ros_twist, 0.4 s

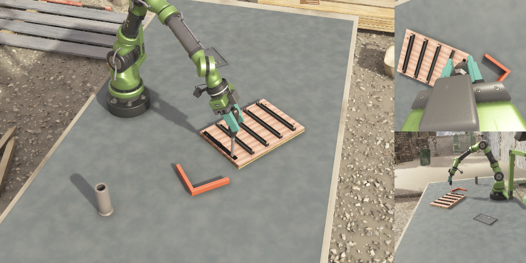R 469 -192 170, 48 -3 -88, -8 -100 -1, 34. Camera 716 -1380 1203, -23 71 -66, 96 29 -2

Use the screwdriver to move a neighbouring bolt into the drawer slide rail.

twist: {linear: {x: 0.003, y: 0.003, z: -0.002}, angular: {x: 0.00, y: 0.00, z: 0.00}}
gripper: {position: 0.000}
